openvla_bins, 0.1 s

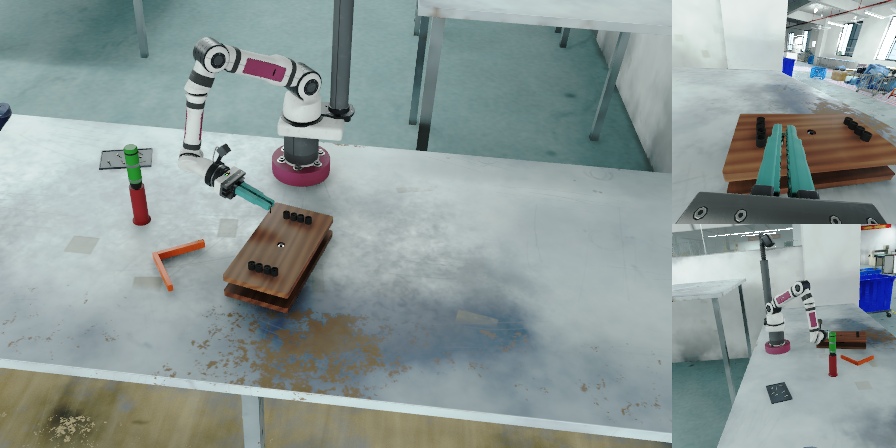R -170 -50 1798, 84 48 -26, -51 51 -69, 6. Camera 1191, 4 -79 -62

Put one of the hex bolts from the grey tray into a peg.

129 128 128 128 128 128 0
